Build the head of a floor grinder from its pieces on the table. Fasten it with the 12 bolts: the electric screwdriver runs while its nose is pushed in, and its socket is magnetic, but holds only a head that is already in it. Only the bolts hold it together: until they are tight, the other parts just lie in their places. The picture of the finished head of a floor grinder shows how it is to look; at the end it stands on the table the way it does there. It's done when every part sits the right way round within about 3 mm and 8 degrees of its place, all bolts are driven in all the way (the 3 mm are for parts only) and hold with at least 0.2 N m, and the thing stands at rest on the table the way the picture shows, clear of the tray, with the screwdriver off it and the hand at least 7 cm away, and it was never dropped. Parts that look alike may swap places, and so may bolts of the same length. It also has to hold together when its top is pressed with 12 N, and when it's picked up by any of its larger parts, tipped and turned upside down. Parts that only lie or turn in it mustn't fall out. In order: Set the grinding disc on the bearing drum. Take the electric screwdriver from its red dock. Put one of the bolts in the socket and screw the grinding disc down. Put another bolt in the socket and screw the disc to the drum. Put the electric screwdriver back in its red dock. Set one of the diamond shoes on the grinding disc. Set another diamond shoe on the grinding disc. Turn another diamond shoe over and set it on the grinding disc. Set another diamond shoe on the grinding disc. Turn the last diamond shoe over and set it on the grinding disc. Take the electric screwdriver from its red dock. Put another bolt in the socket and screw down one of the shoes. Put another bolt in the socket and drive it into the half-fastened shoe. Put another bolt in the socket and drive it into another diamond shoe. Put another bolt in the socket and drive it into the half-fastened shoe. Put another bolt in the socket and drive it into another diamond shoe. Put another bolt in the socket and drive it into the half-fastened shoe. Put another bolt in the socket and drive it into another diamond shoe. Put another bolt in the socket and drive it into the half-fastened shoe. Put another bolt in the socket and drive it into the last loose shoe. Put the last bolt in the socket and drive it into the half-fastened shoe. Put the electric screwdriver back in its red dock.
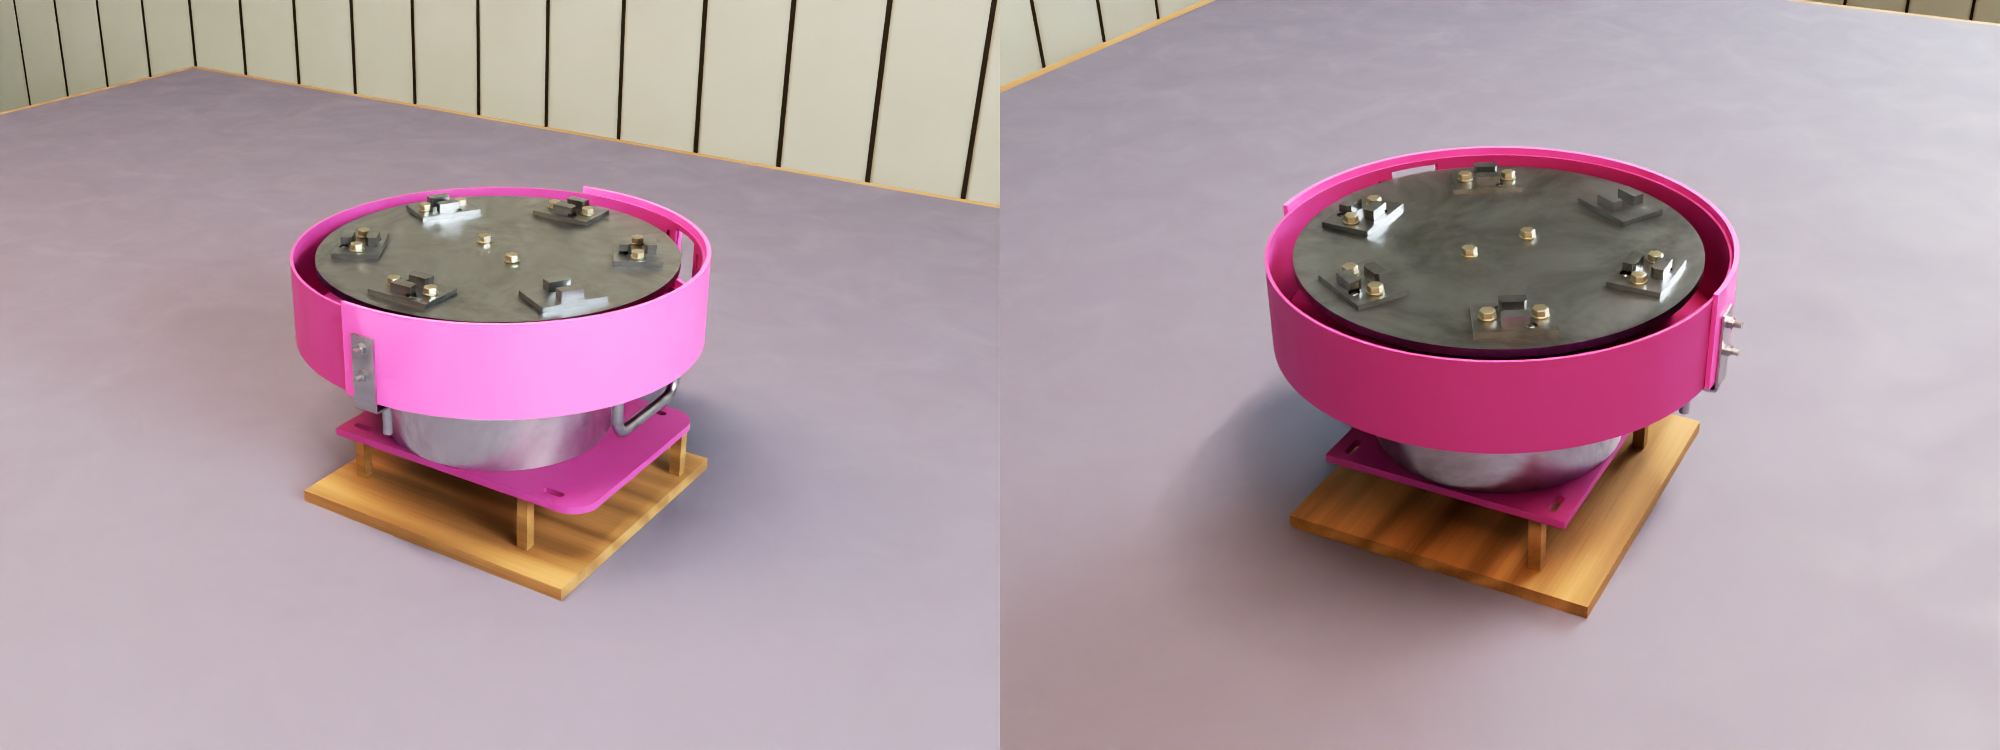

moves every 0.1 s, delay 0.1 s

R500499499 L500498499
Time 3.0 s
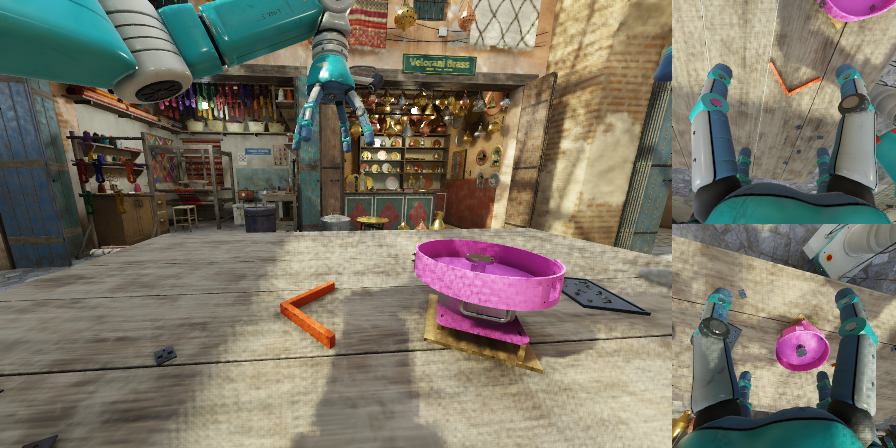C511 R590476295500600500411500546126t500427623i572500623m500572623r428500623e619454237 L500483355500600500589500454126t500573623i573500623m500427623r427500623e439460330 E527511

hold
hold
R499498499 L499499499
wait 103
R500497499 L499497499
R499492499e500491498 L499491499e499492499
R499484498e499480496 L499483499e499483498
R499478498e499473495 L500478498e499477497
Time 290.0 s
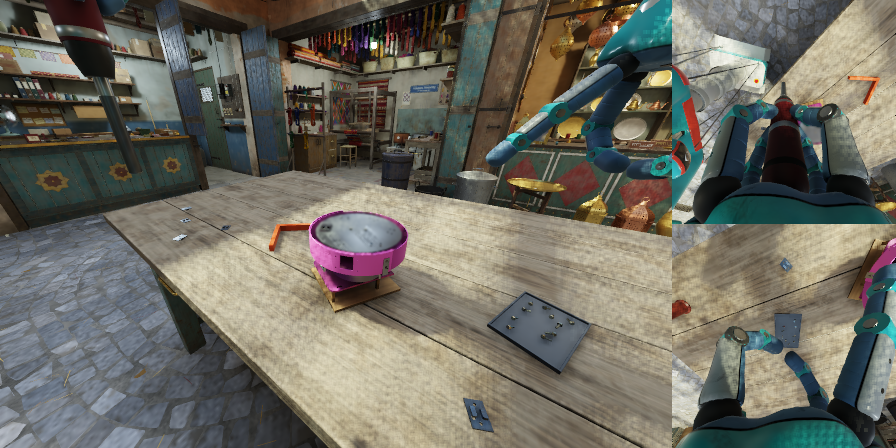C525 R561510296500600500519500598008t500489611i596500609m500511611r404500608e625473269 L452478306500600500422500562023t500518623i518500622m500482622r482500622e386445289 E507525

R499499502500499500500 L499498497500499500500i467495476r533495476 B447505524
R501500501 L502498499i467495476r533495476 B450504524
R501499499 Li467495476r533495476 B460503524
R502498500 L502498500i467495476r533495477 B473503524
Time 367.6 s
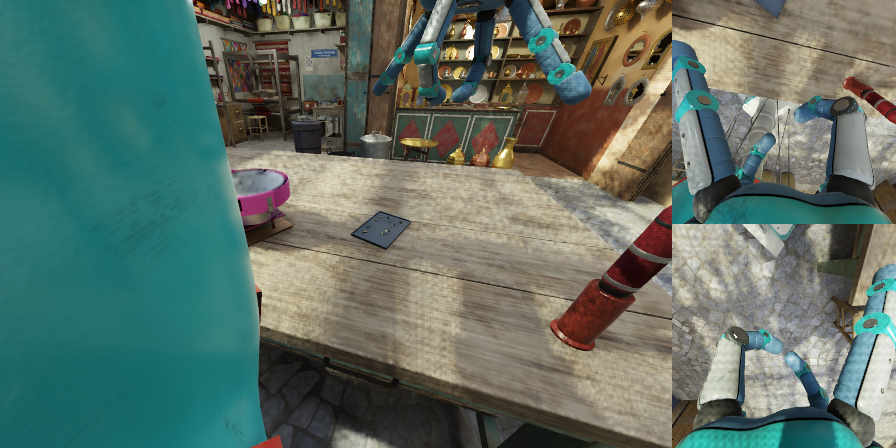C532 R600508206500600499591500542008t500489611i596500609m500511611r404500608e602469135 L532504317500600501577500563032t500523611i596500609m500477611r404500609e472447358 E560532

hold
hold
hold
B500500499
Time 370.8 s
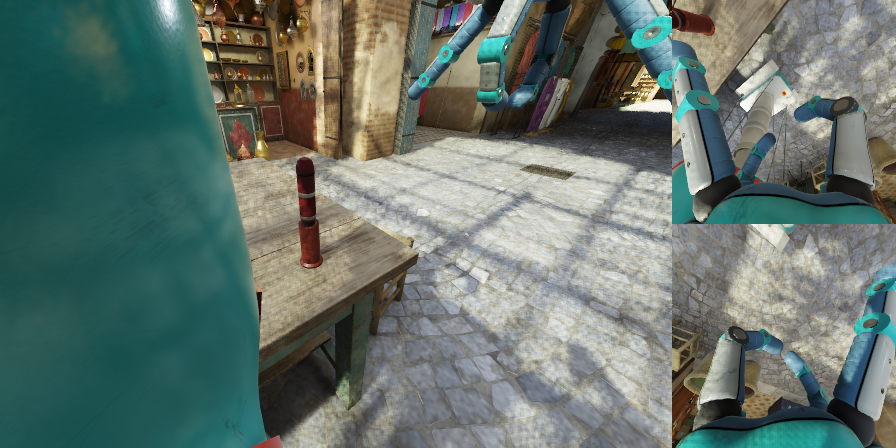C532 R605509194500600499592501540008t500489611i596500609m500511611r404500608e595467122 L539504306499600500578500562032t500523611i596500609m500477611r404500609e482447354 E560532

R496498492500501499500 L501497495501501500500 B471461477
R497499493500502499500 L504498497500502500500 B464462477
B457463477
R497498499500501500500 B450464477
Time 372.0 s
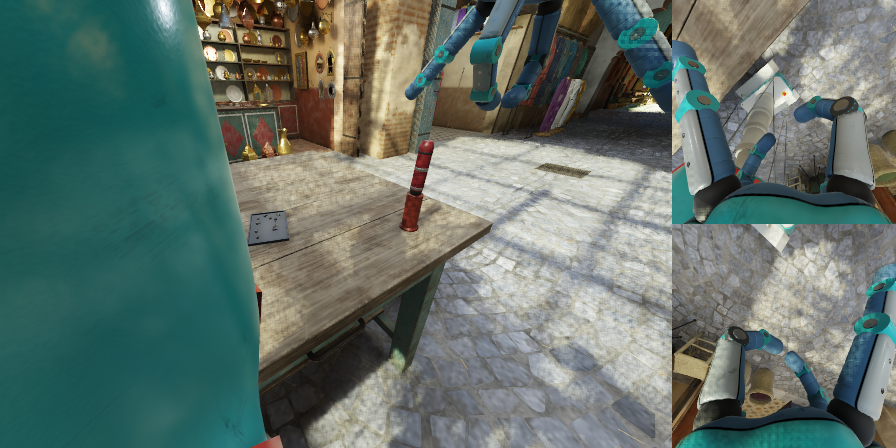C532 R603509194500600499593500538008t500489611i596500609m500511611r404500608e594467122 L539504308500600500579500561032t500523611i596500609m500477611r404500609e481447354 E560532

R499498503 L500499503 B443474478
R498498503 L498498502 B449475478
R499499503 L498499502 B455476478
R500499502 L499499502 B462476478
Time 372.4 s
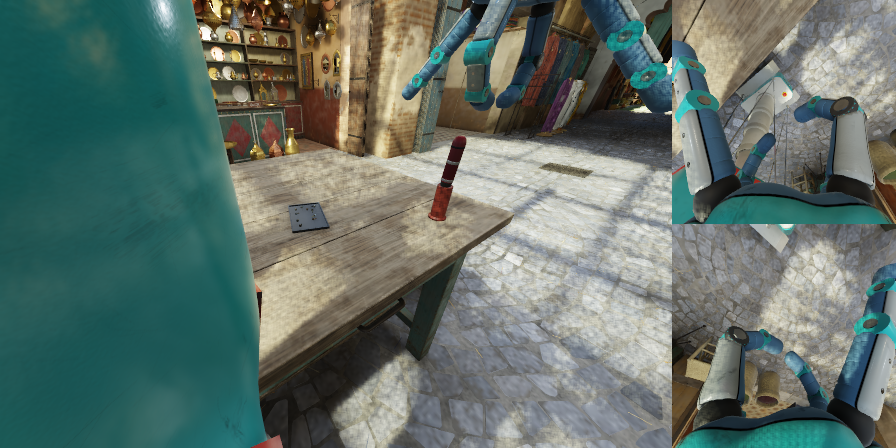C532 R603509195500600499593500538008t500489611i596500609m500511611r404500608e597467125 L538504309500600500579500561032t500523611i596500609m500477611r404500609e484448356 E560532

R500499502 L500499502 B470477479
R500499503 L500499503 B478477479
B487477478
R500499501
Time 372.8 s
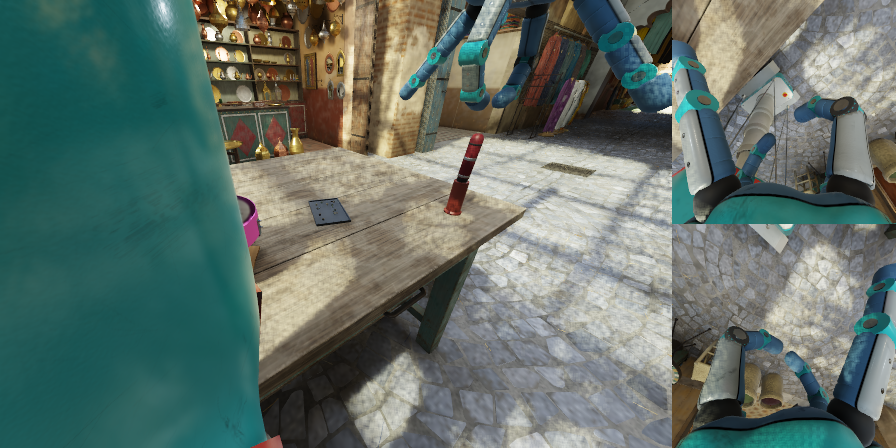C532 R603509196500600499593500538008t500489611i596500609m500511611r404500608e598467125 L538504310500600500579500561032t500523611i596500609m500477611r404500609e483448356 E560532

R500499502 L500499501 B501477481
R502500506500498501500 L497499503501499500500 B503477499
R501498517500495500500 L485498508500496500500 B503477513
R501497522500495499500 L479498509500494500500 B503477525
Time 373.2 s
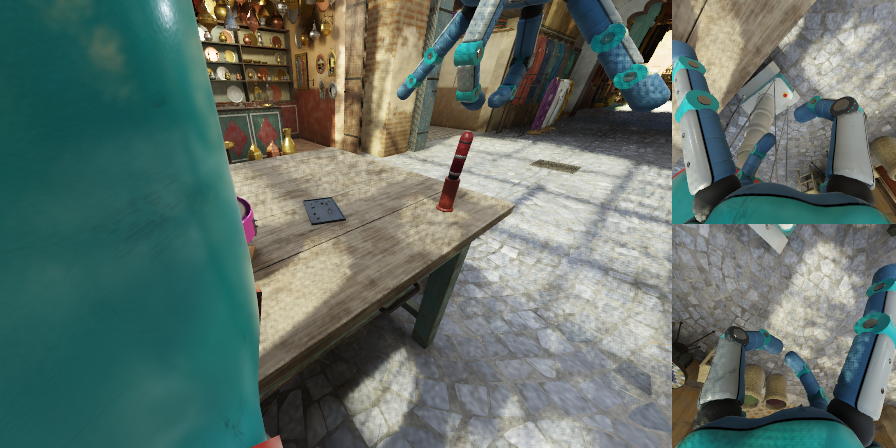C532 R603509197499600499592501539008t500489611i596500609m500511611r404500608e598468127 L537504310500600501579500561032t500523611i596500609m500477611r404500609e481448357 E560532

R502498521500495500500 L481498508500494500500 B502477533
R501499517500495500500 L485498506500496500500 B502478538
R500498514 L488498505500497500500 B502480538
R500498511500498500500 L491499505500498500500 B502481546
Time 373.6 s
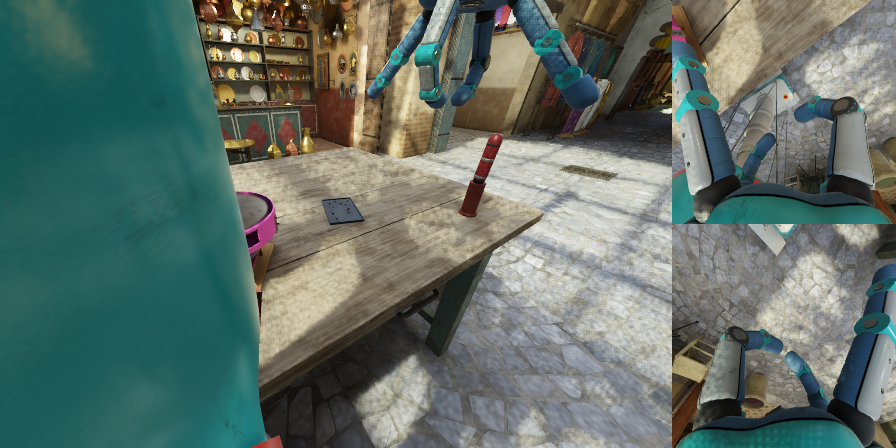C532 R604509206500600499589501546008t500489611i596500609m500511611r404500608e603470136 L530504314500600500574500567032t500523611i596500609m500477611r404500609e472447358 E560532

R499498511500497500500 L491499505500498500500 B502482551
R498499512 L490498505500497500500 B502483556
R498499513501498500500 L490498506500497500500 B501485562
R498499513501497500500 L490499506500498500500 B500487566
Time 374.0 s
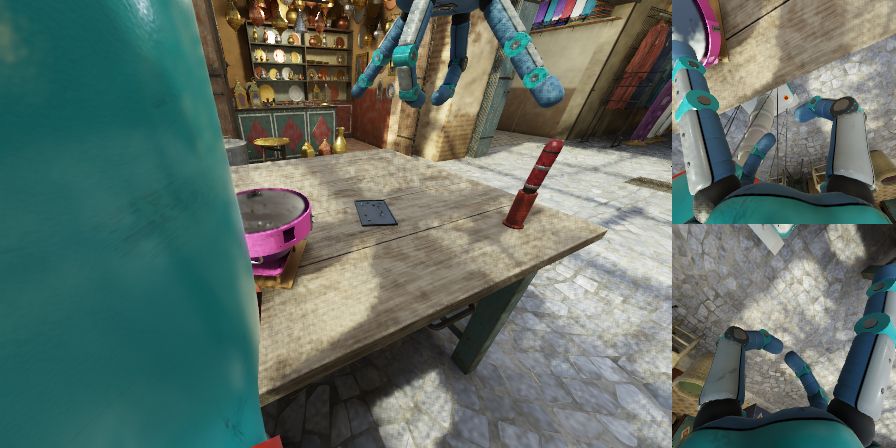C532 R603509212500600499587501549008t500489611i596500609m500511611r404500608e607471146 L525504317500600500571500571032t500523611i596500609m500477611r404500609e462447358 E560532

R497498511 L490499505500498500500 B500489568
R497498509500499500500 L491499505 B500491571
R498499510500498500500 L492499506500499500500e488496499 B500493576
R497499511 L491498506500498500500 B500495579
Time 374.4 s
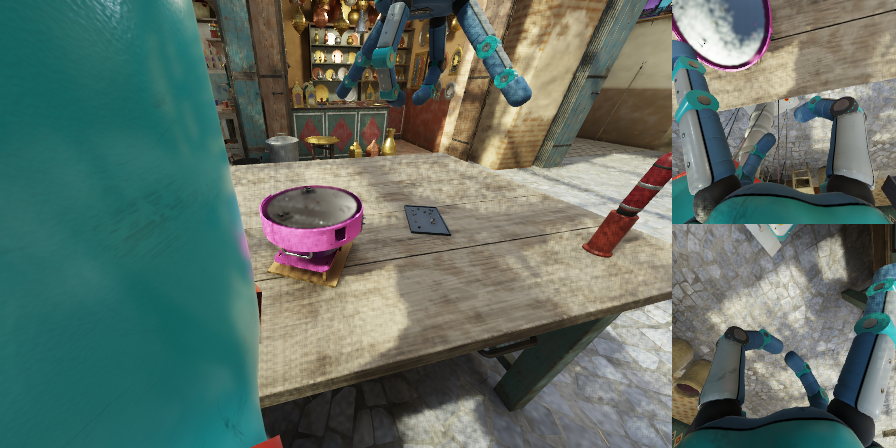C532 R603509217500600500586500552008t500489611i596500609m500511611r404500608e606472147 L521504319500600500569500572032t500523611i596500609m500477611r404500609e461447359 E560532

R496498509500499500500 L492498506 B501498580
R496498508500499500500 L493499506500499500500 B501501581
R497499509500499500500 L493499506 B501503585
R496499509500499500500 L492498505500499500500 B500506586
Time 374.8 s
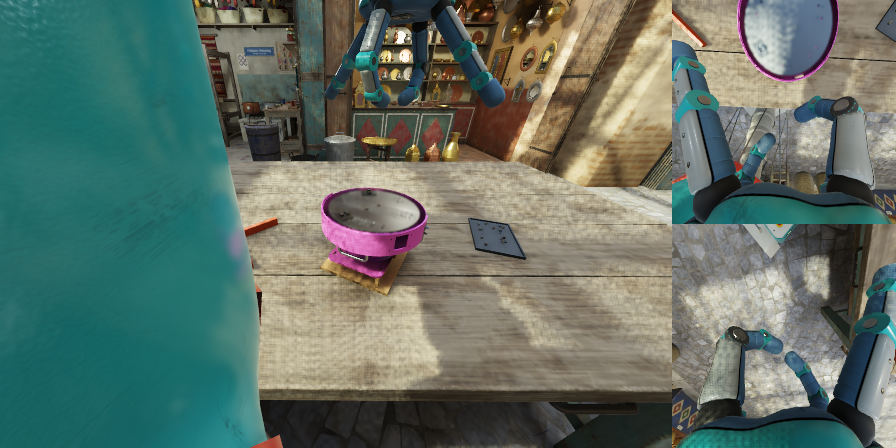C532 R601509221500600500584500554008t500489611i596500609m500511611r404500608e606472151 L518505322500600500568500574032t500523611i596500609m500477611r404500609e456446359 E560532

R496498506 L494498504 B501509583
R497498504 L497498505 B501512582
R497499504 L498499505 B502514580
R496499502500501499500 L499499504500501500500 B502517576
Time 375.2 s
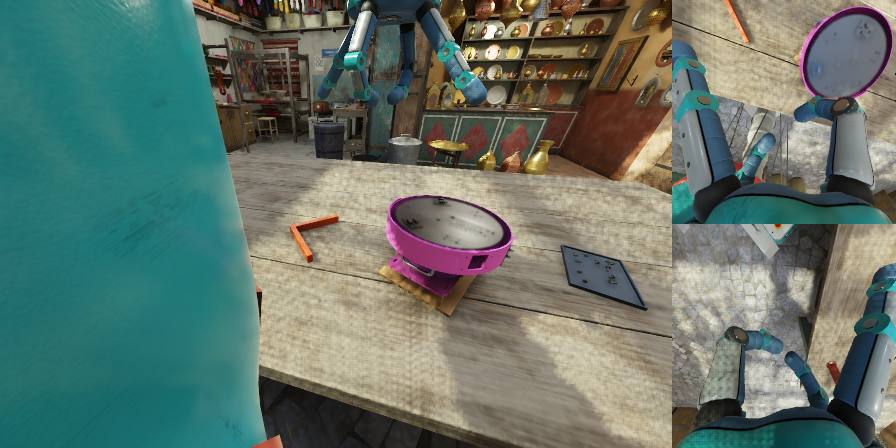C532 R600509224500600500584501554008t500489611i596500609m500511611r404500608e607473154 L516504324500600500567500574032t500523611i596500609m500477611r404500609e452446358 E560532

R496498499 L501499503 B502520570
R497498497500502500500 L504499503500502500500 B501522565
R497499497 L504498503 B500525565
R497499499500501500500 L502498503500501500500 B500527563
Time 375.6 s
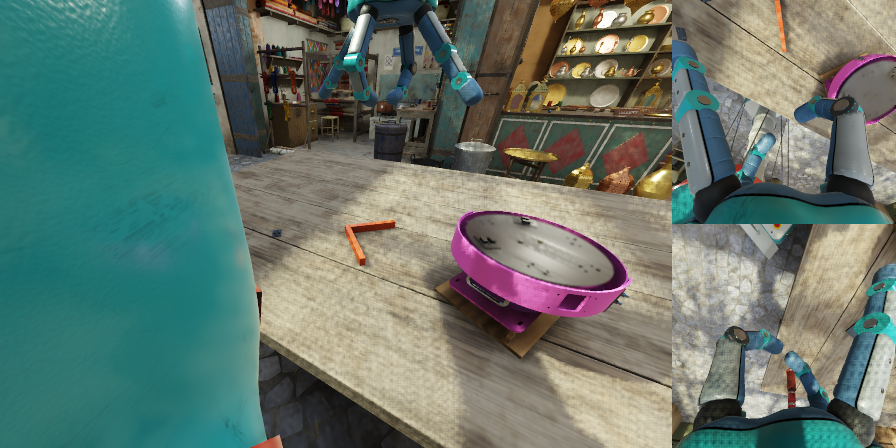C532 R598509224500600500585500553008t500489611i596500609m500511611r404500608e607473155 L516505325500600500568500573032t500523611i596500609m500477611r404500609e451446358 E560532

R497498500500501500500 L500499503500501500500 B500529560
R497498500500502500500 L501499503500502500500 B500532554
R497499497500502500500 L504498502501502500500 B499534547
R497499494500502500500 L508498502501502500500 B499536538
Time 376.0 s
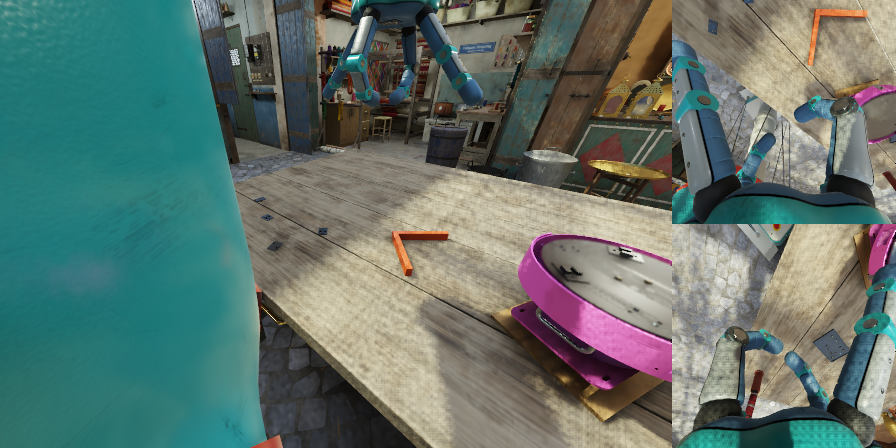C532 R597509224500600499586500551008t500489611i596500609m500511611r404500608e607473155 L517505327500600500570500571032t500523611i596500609m500477611r404500609e452447359 E560532

R497498491500503500500 L508498500500503500500 B498538538
R497498495500503500500 L505499501500503500500 B498540530
R498499494500503500500 L506499500500503500500 B497541526
R498499494 L506498500500502500500 B497543520
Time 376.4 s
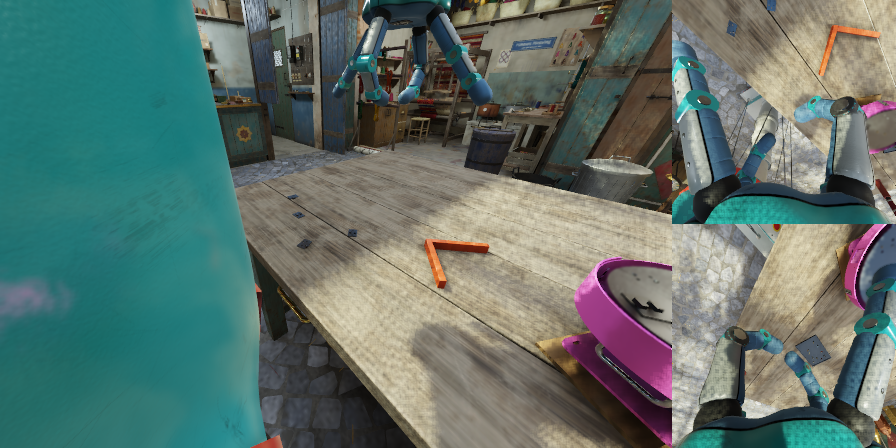C532 R596509221500600499588500547008t500489611i596500609m500511611r404500608e607472152 L520505328500600501573500569032t500523611i596500609m500477611r404500609e455447359 E560532

R497498492500502500500 L506498498500502500500 B496543518
R496498494500502500500 L504498499500502500500 B496545511
R498498493500502500500 L506498499500502500500 B496545507
R498498493500502500500 L506498498500502500500
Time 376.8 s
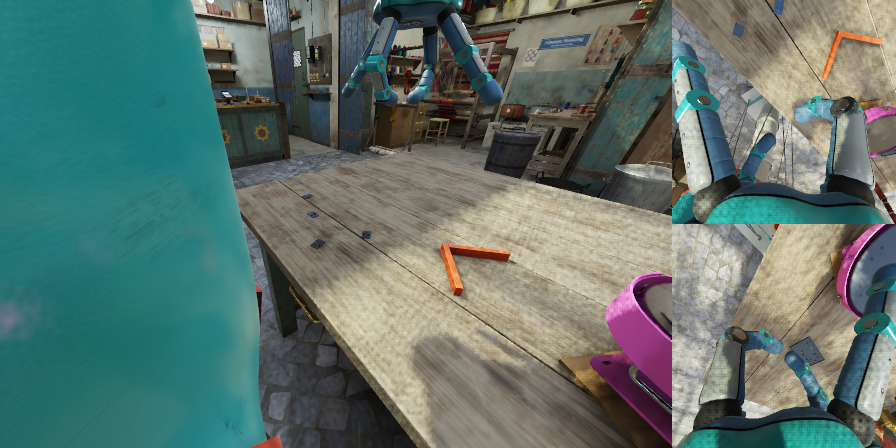C532 R595509219500600499589500545008t500489611i596500609m500511611r404500608e606472150 L523505327500600500575500566032t500523611i596500609m500477611r404500609e458447359 E560532

R498499493500502500500 L505498497500502500500
R498499494 L504498498
R499498497500501500500 L502499499500501500500
R499498499
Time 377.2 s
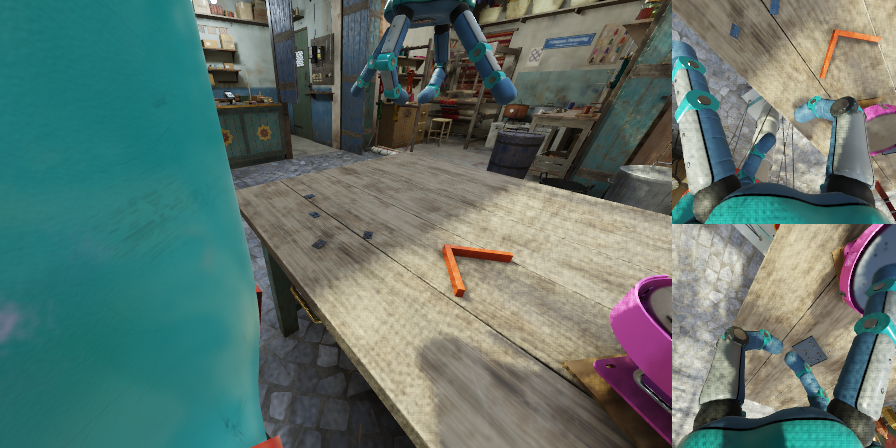C532 R595509216500600499591500542008t500489611i596500609m500511611r404500608e606472147 L525504327499600500577500564032t500523611i596500609m500477611r404500609e461448359 E560532

hold
hold
hold
hold
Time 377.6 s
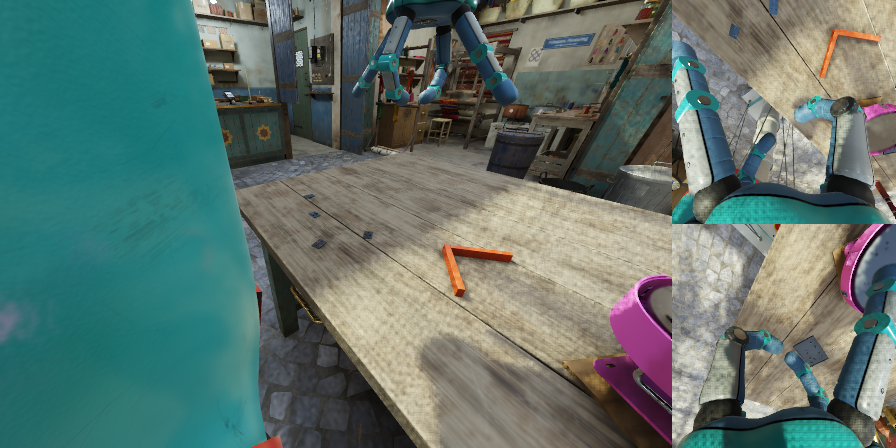C532 R595509216500600499591500542008t500489611i596500609m500511611r404500608e606472147 L526504327499600500577500564032t500523611i596500609m500477611r404500609e461448359 E560532

hold
B500500500
hold
R502500500 L502500500
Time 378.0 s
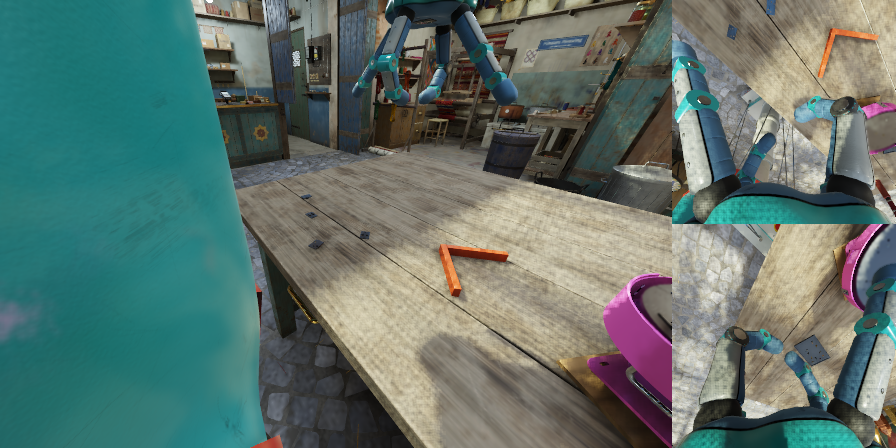C532 R595509216500600499591500542008t500489611i596500609m500511611r404500608e606472147 L526504327500600500577500564032t500523611i596500609m500477611r404500609e460448359 E560532

R498498503500499500500 L494499500500499500500
hold
R499499499500500500500 L500498500500500500500
R501500498500501500500 L504499500500501500500
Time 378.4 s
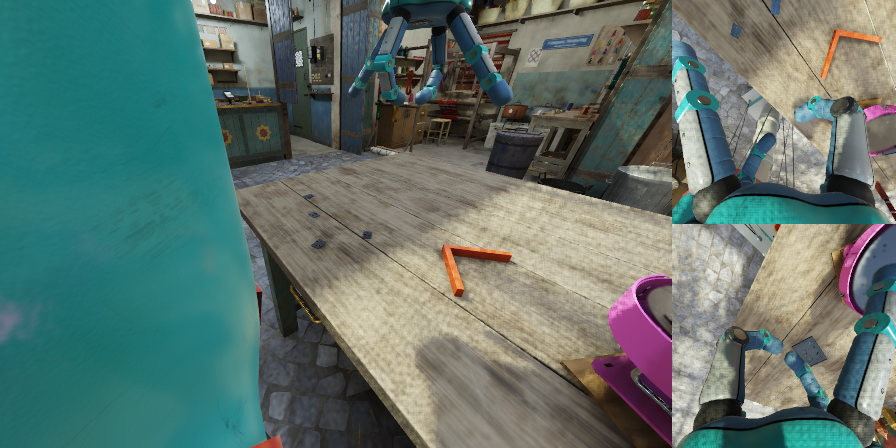C532 R595509217500600499590500543008t500489611i596500609m500511611r404500608e606472148 L525504327499600500576500564032t500523611i596500609m500477611r404500609e460448360 E560532

hold
R498497498 L499498499
hold
hold
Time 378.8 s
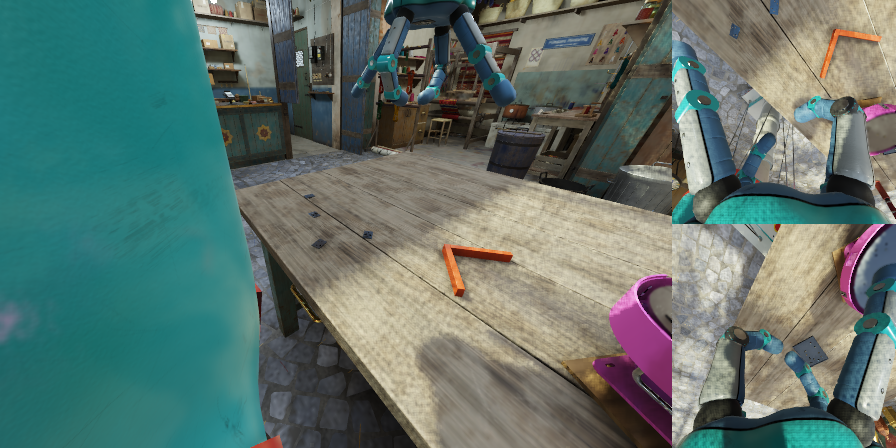C532 R595509216500600499591500542008t500489611i596500609m500511611r404500608e606472147 L525505327499600500577500564032t500523611i596500609m500477611r404500609e461448360 E560532

hold
hold
L499498499
hold
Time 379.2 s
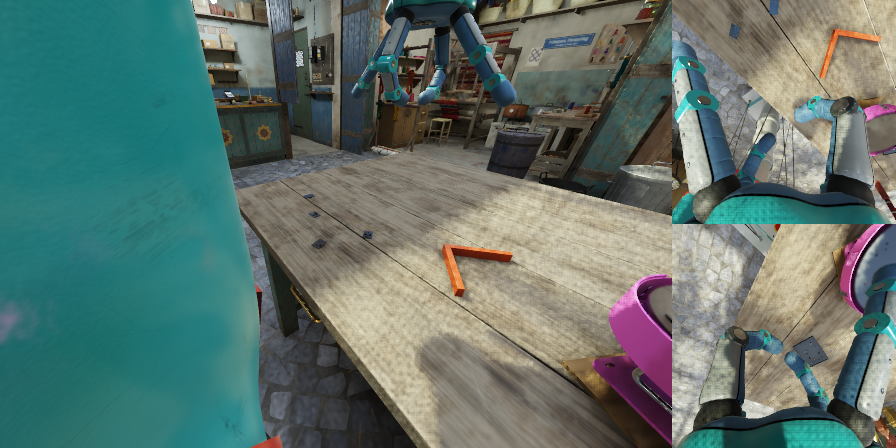C532 R595509216500600499591500542008t500489611i596500609m500511611r404500608e606472147 L525505327499600500577500564032t500523611i596500609m500477611r404500609e461448359 E560532

hold
hold
hold
hold
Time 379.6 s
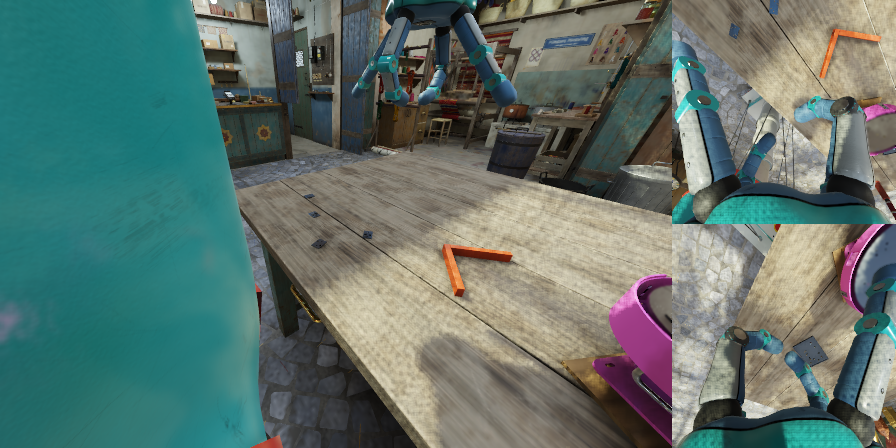C532 R595509216500600499591500542008t500489611i596500609m500511611r404500608e606472147 L526505327499600500577500564032t500523611i596500609m500477611r404500609e461448359 E560532

hold
hold
hold
hold
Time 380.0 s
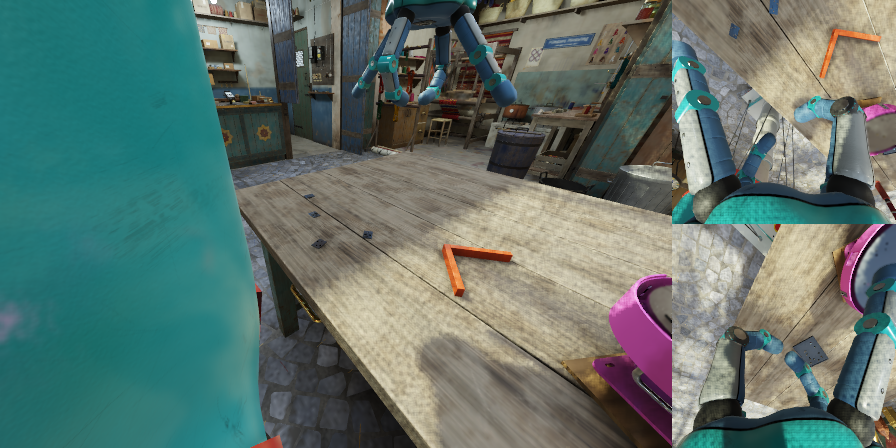C532 R595509216500600499591500542008t500489611i596500609m500511611r404500608e606472147 L526505327499600500577500564032t500523611i596500609m500477611r404500609e461448359 E560532

hold
hold
hold
hold
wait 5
